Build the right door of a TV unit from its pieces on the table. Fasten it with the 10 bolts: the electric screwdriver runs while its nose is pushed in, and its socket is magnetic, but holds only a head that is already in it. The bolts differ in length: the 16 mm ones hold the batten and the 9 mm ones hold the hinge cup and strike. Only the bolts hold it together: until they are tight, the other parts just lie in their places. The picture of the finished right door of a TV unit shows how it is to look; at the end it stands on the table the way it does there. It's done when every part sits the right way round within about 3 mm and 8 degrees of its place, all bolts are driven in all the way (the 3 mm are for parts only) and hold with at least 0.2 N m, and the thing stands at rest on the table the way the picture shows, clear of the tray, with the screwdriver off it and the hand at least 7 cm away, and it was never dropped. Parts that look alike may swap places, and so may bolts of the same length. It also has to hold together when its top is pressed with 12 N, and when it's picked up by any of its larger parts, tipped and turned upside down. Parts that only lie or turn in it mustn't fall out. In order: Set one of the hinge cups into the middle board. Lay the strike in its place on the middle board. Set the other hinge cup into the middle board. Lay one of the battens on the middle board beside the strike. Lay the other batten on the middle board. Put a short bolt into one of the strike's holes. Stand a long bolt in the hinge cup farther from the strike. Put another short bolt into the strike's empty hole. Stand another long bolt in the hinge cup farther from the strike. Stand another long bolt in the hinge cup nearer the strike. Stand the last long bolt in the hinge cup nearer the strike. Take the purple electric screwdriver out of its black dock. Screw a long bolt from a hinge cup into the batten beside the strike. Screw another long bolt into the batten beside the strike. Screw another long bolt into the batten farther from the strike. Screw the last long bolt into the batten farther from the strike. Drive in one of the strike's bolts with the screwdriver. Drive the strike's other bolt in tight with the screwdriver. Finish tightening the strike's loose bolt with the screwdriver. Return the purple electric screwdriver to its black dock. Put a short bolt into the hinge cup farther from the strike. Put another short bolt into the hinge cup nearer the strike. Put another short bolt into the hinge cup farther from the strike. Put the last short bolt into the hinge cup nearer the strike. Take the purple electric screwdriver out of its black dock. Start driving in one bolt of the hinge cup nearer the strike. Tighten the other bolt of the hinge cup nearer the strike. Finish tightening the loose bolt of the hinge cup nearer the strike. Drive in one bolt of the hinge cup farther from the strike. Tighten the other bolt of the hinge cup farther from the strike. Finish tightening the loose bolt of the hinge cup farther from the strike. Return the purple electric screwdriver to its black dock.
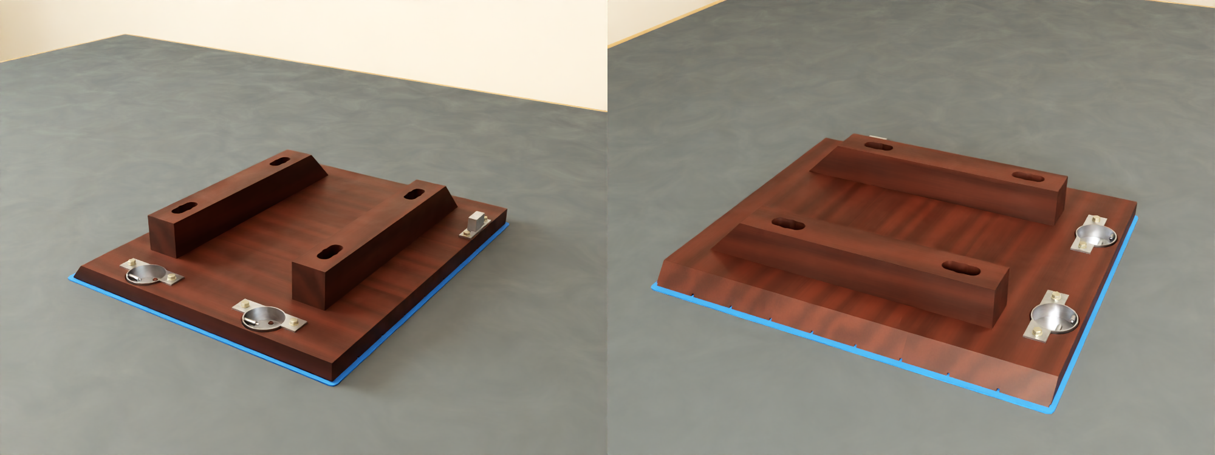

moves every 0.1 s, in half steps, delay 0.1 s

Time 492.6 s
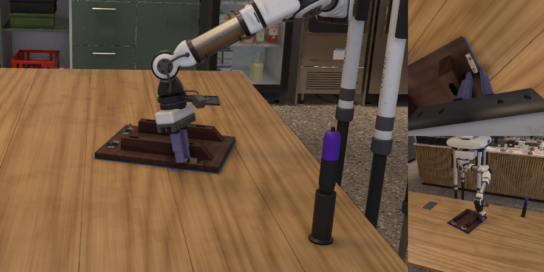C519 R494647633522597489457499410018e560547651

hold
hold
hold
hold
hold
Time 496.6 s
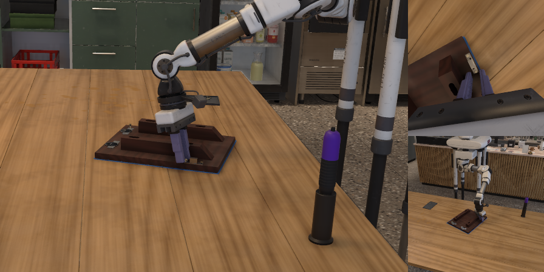C519 R494647633522597489457499410018e560547651

hold
hold
hold
hold
hold
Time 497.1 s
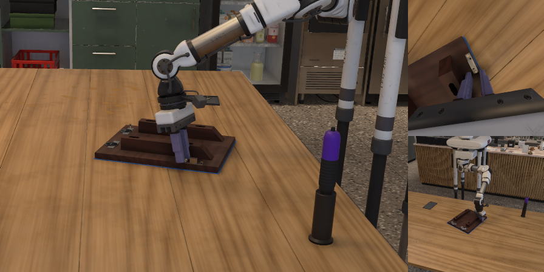C519 R494647633522597489457499410018e560547651

hold
hold
hold
hold
hold
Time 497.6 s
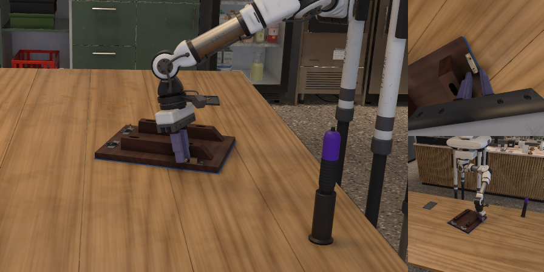C519 R494647633522597489457499410018e560547651

hold
hold
hold
hold
hold
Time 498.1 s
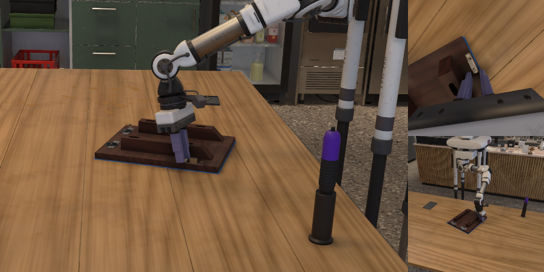C519 R494647633522597489457499410018e560547651

hold
hold
hold
hold
hold
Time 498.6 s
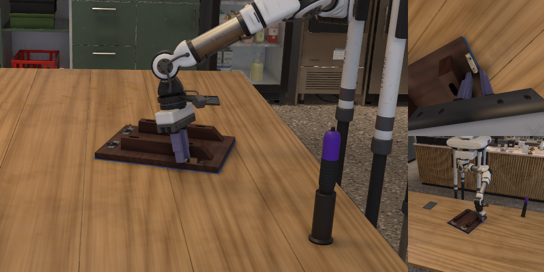C519 R494647633522597489457499410018e560547651

hold
hold
hold
hold
hold
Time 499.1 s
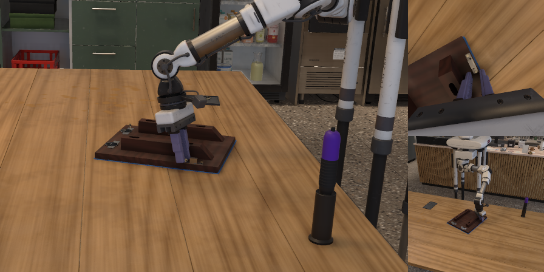C519 R494647633522597489457499410018e560547651

hold
hold
hold
hold
hold
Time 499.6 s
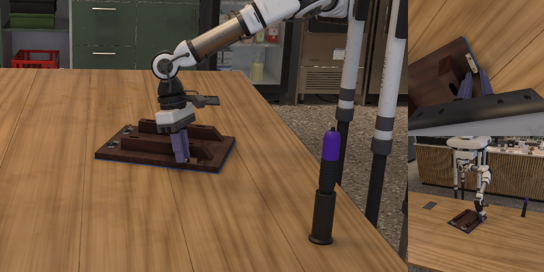C519 R494647633522597489457499410018e560547651

hold
hold
hold
hold
hold
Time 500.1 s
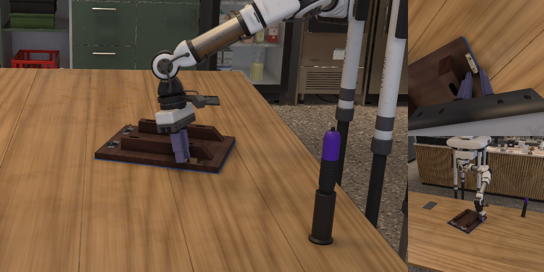C519 R494647633522597489457499410018e560547651

hold
hold
hold
R498490500
R498474502
